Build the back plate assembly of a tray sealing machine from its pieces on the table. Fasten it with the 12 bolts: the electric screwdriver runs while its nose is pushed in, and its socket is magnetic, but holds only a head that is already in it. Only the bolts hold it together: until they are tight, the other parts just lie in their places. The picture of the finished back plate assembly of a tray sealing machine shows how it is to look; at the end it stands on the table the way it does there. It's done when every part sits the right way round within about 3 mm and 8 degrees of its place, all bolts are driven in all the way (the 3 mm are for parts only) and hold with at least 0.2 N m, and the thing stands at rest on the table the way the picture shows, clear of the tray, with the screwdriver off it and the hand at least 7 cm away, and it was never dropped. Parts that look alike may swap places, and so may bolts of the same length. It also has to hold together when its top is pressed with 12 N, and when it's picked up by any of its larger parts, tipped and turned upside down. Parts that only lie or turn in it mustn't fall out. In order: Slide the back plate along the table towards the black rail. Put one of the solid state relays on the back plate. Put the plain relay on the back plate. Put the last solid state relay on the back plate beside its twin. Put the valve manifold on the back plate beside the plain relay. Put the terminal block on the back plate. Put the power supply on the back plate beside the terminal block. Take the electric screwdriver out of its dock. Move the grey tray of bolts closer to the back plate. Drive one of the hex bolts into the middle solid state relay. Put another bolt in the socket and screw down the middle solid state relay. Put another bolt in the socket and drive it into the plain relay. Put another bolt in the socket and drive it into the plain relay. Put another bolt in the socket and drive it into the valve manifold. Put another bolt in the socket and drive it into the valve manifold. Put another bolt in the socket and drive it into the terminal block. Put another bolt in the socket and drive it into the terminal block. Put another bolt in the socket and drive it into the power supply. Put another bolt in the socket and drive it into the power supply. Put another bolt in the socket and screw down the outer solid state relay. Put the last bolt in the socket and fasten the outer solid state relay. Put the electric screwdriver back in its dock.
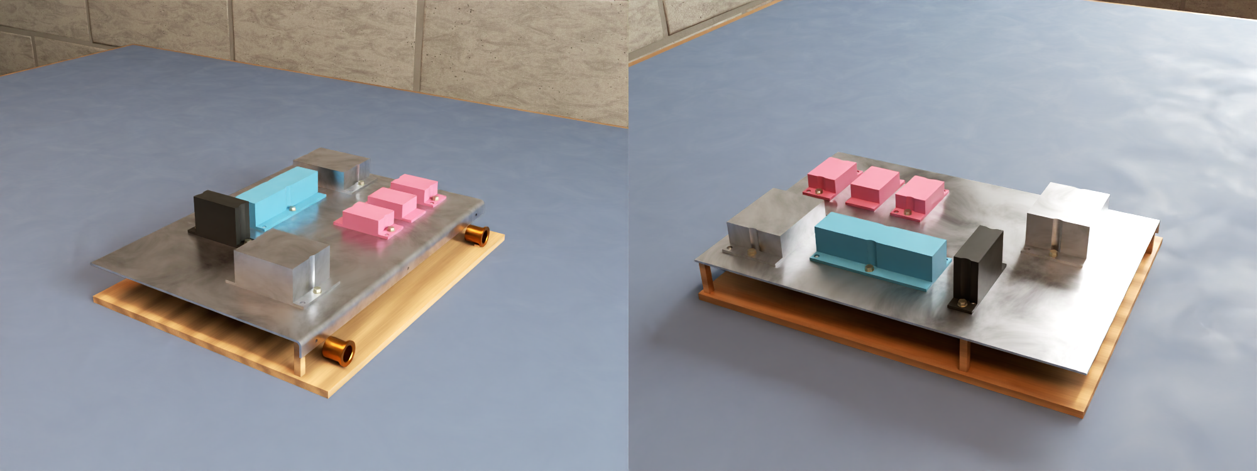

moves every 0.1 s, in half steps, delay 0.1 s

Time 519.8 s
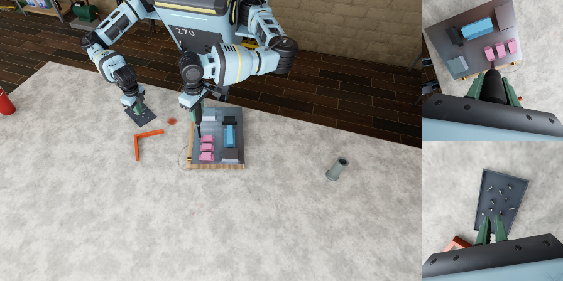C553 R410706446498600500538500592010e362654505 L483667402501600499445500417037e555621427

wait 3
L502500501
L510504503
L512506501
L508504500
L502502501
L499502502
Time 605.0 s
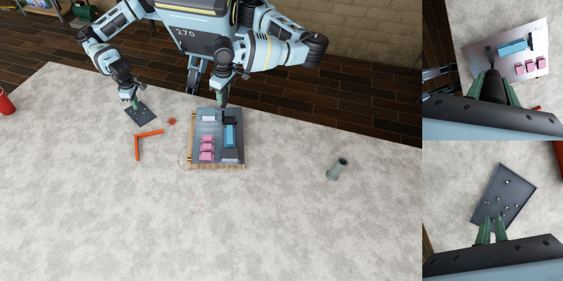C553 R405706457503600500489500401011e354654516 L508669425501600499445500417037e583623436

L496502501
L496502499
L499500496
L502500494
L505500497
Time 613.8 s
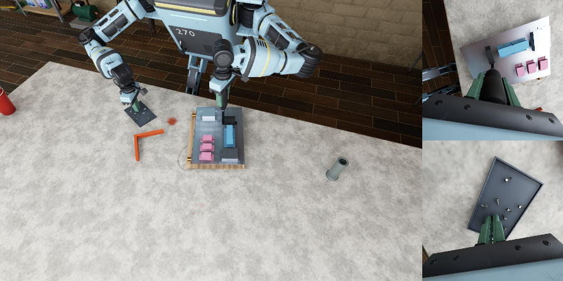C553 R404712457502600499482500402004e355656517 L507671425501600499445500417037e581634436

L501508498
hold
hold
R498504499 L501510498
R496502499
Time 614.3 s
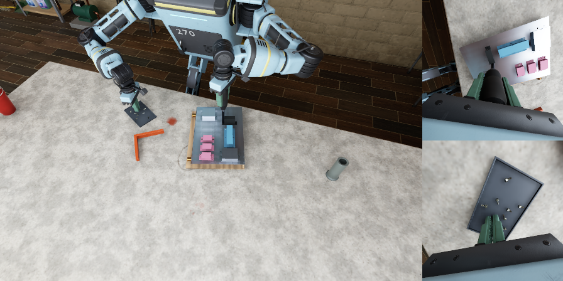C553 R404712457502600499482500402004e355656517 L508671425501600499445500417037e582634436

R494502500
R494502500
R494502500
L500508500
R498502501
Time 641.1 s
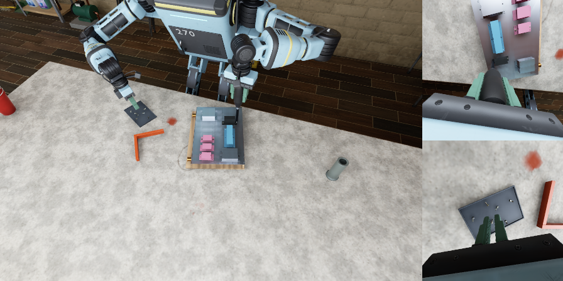C553 R406705453524597490558477422011e352659524 L523667424500600499411500546037e596624446

R474504512498420524500
R474506512500420523500
R475506510503426521500
R478504506504436518500
R484500504503452513500
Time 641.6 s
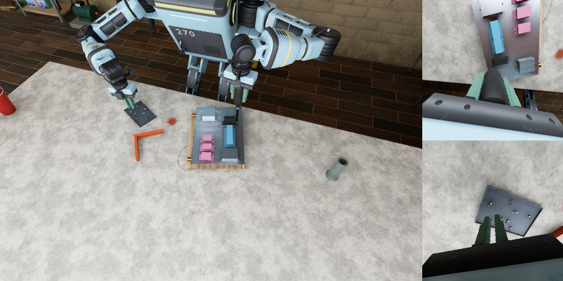C553 R399706456505600500598495482011e352655520 L523667424500600499411500546037e596624446

R490500506502468509500
R495500503501482504500e497490497
R498502501
hold
hold
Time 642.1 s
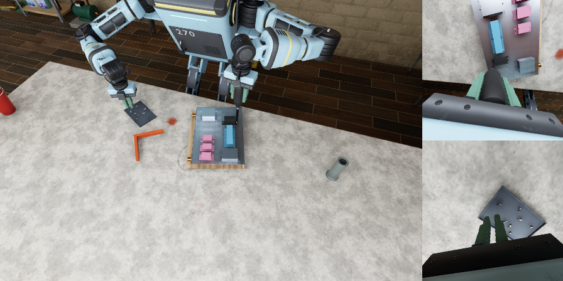C553 R397706456500600501600500503011e352652518 L523667424500600499411500546037e596624446

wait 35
L499498502
L497502503
L495506503
L496506501
L498504499
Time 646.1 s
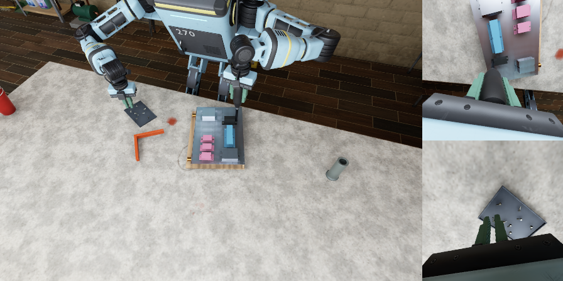C553 R397706456500600501600500503011e352652519 L522668424500600499411500546037e596625446

L499502498
L501502498
L502502499500500500500
L504500501
L503500503
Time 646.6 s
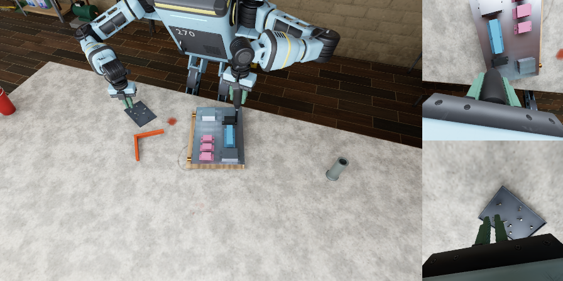C553 R397707456500600501600500503011e352652519 L522669424500600500411500546037e596625446

L501500504
L497500503
L493500502
L494500498
L497500495
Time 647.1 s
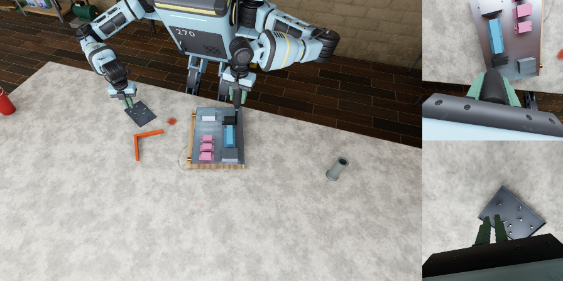C553 R397706456500600501600500503011e352652518 L522670425501600498411501546037e596625445

L503500495
L505500497
L506500502
L505500505
L500500506
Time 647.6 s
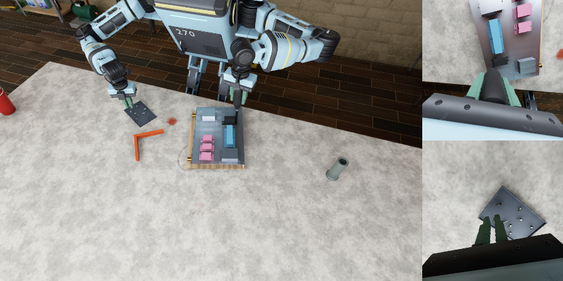C553 R397707456500600501600500503011e352652519 L523670424499600499411499546037e596626446

L497500505
L496500501
L497500497
hold
L500500500
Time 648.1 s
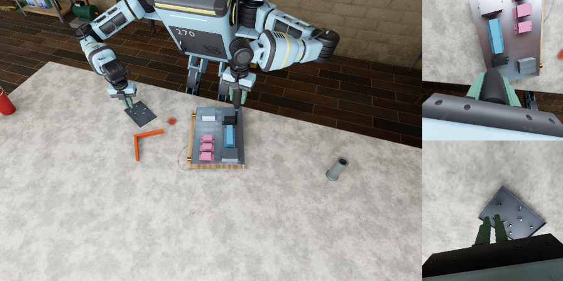C553 R397707456500600501600500503011e352652519 L522670424500600499411501546037e596626445

L502500501
hold
hold
hold
Le481584493
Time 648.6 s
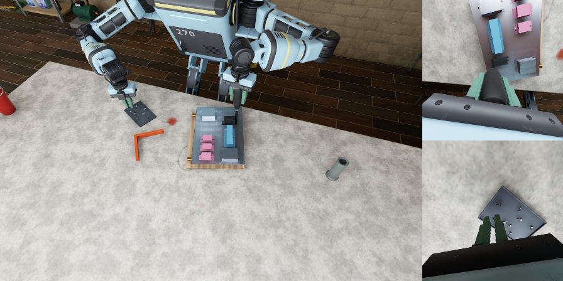C553 R397706456500600501600500503011e352652519 L522670424500600499411500546037e596626446

hold
hold
hold
hold
hold
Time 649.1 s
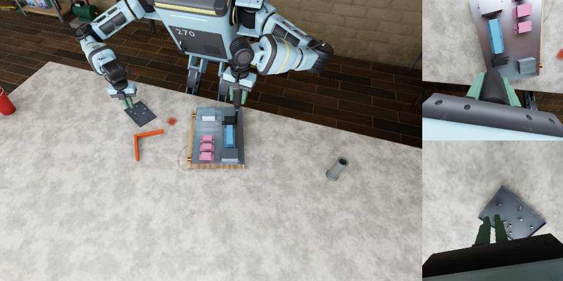C553 R397706456500600501600500503011e352652519 L522670424500600499411500546037e594636445

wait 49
R500502500 L500504500
R500506500500498500500 L500508500
R500512500500494500500 L500510500
R500516500500494500500 L500510500
R499516498500496500500
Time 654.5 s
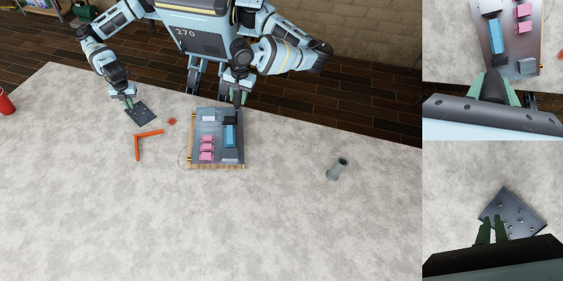C553 R397708456500600501600500506011e352653519 L522671424500600499411500546037e594636445

R499514498500496500500 L500508500
R500512500
R500510500
R501508498 L500508500
R501506498
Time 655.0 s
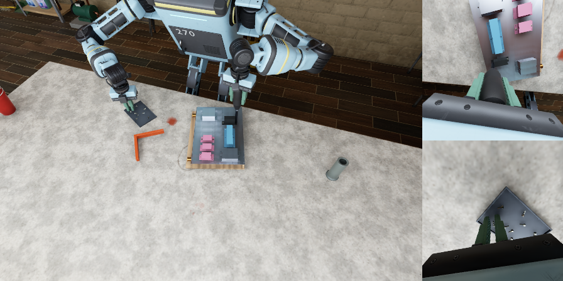C553 R396712456500600501600500508011e353654519 L522671424500600499411500546037e594636445

R500504500 L500508500
R500502500
hold
R501502498500500500496 L500508500
hold
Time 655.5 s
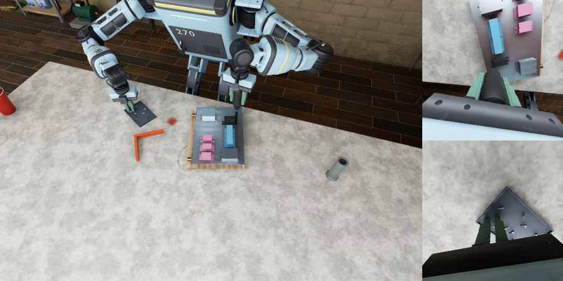C553 R396712456500600501600500508011e353655519 L522671424500600499411500546037e594637445

hold
L500508500
hold
hold
hold
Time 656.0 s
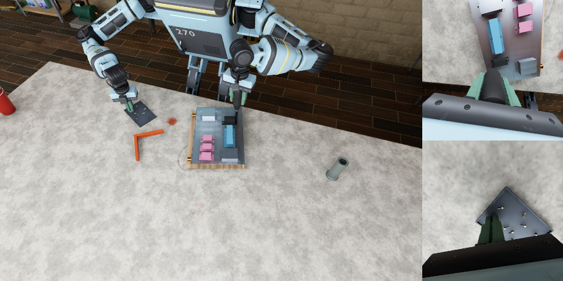C553 R397712456500600501600500508003e353655519 L522671424500600499411500546037e594637445

L500508500
R499500496
R500500494
R502500492
R502500494 L500508500
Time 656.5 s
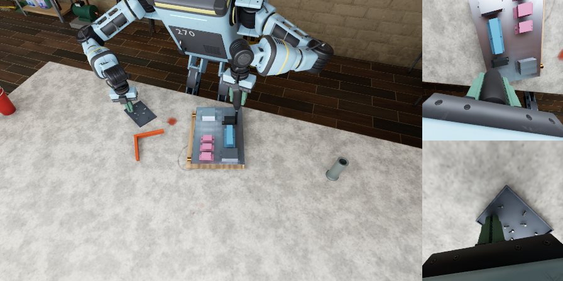C553 R396712456500600501600500508003e353655518 L522672424500600499411500546037e594637445

R500500494
hold
hold
R500500500500500500495
hold
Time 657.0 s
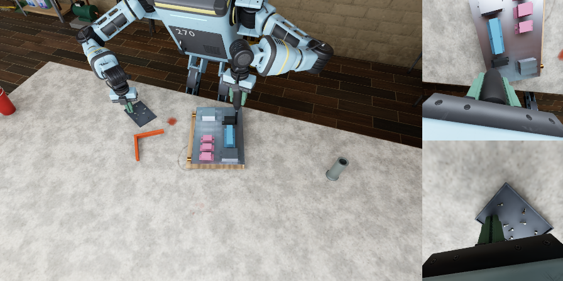C553 R397712455500600501600500508003e353655518 L522672424500600499411500546037e594637445

L499508502
hold
hold
hold
hold
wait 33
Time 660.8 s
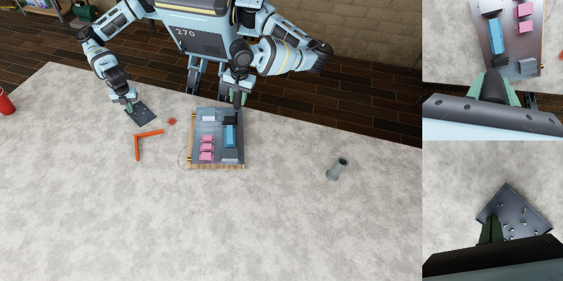C553 R397712455500600501600500508002e353655518 L522672424500600498411501546037e594637445

hold
hold
hold
hold
hold
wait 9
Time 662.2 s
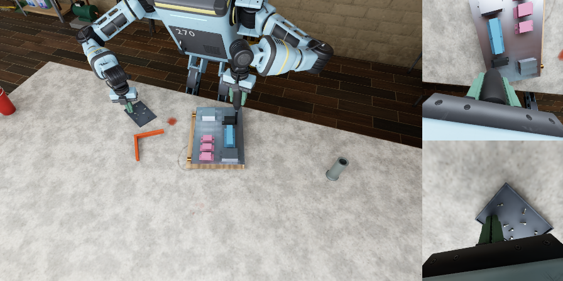C553 R397712455500600501600500508002e353655518 L522672424500600498411501546037e594637445

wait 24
R501498498 L500506500
R501494498 L500504500
R502490499501508498500 L500502500
R506486500500520494500 L499498502
R513486497498534491500 L500494500
R518488494497550487500 L500488500
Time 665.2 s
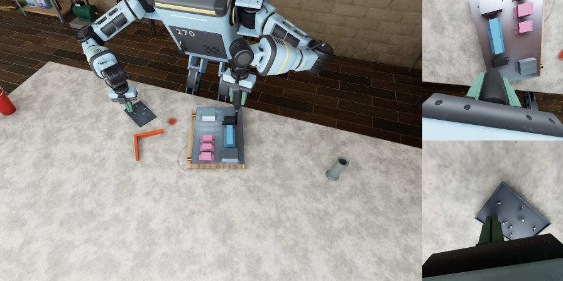C553 R397710454502600501600498501002e353654518 L522671424500600499411500546037e594637445

R523490492496562482500 L502480501
R527492491497572481500 L504472501e501482498
R527494491500576477500 L504466501e502472499
R527496491502576476500 L504462499
R527496491505576474500 L504460499e499474496
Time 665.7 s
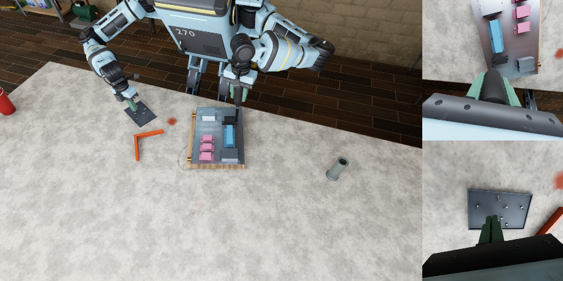C553 R404707452517598493581482444002e353658521 L523666424500600499411500546037e594633445

R527494491507574473500e500516515 L502458501e499470496
R525492490510574472500 L495460503e493468494
R526490488513574468500 L485466502e488468491
R527496491517572467500 L474476504e479472484
R526492488519570468500 L462482504e471472478
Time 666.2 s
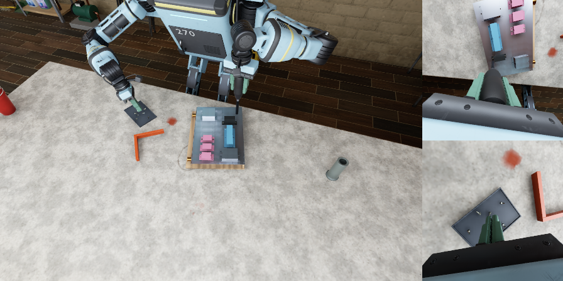C553 R411706449535592483518475405002e354662525 L522656425500600499411500546037e593625443

R527494491522568464500e507522514 L455490507
R527490491522568462500 L450490509
R526490488524566463500 L450492509e461480477
R529498491529564460500 L452498510
R527490491530562458500 L450492508e456484478
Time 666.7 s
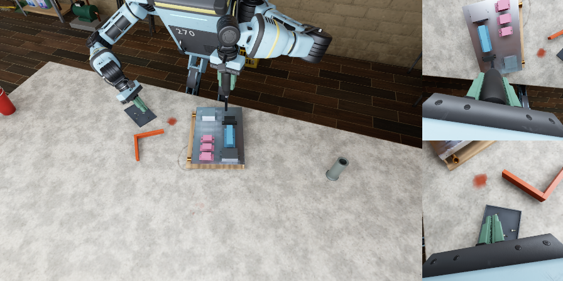C553 R419704446550582473451501413002e356668529 L510653427500600499411500546037e583619437

R527492493532560459500 L448494509
R527492493534558457500 L448494507
R525490490537556454500 L450494508
R525490490537554454500 L452496508
R525490490539550453500 L450494508e454482488
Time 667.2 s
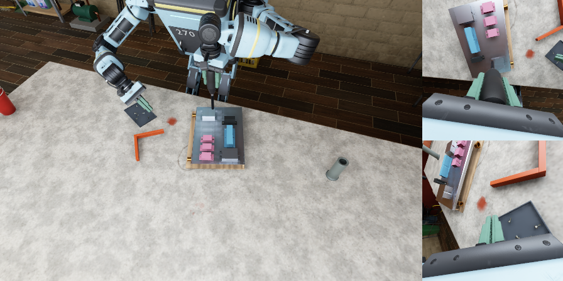C553 R426701444564569465424550459002e359675532 L496652429500600499411500546037e570617431

R525490490542548451500e516518510 L450494508e455470490
R523492490544546452500 L450496508e456470493
R526494495546544450500e517532507 L450498508
R525484490544542450500 L449486505e450486493
R529494493549536449500e523530508 L450496508
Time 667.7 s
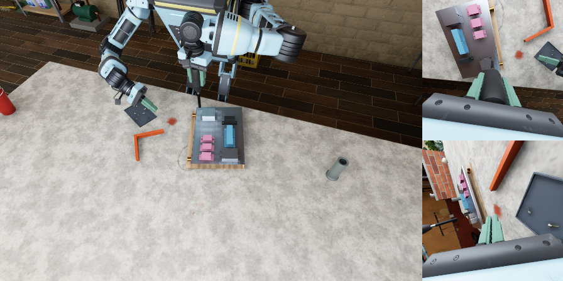C553 R433698441574552458451585519002e364681535 L482651431500600499411500546037e558611428

R525490490549534449500 L448490507e452486495
R526496495551532447500e521532506 L450498509
R523486492549530447500 L448486509
R526494495552526445500 L450496509e448492501
R523488492552524445500e526520505 L448490507
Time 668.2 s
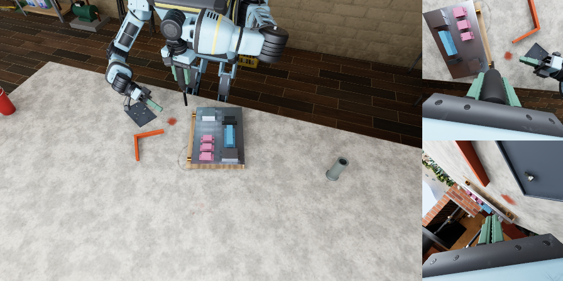C553 R440696439582534454507574567002e371688537 L468650433500600499411500546037e543610427

R524492494554520444500 L448496507e449490505
R526494495554516444500 L450498508
R523488490546514452500 L457494507
R523496490539510461500 L467508506
R519496491528506472500 L476512504
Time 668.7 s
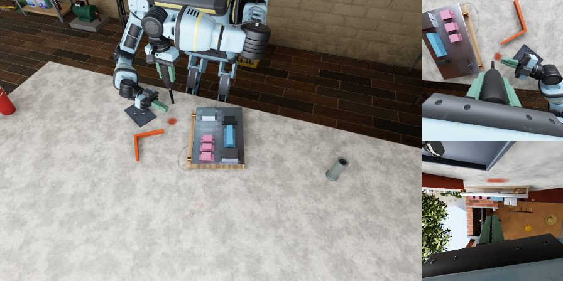C553 R447693437586514450547520586002e378693538 L454649435500600499411500546037e530608428

R517500492515504483500 L487518503
R512502493506502493500 L494518500
R510502494502500499500 L498512501
L499506502
R502500501500500500500
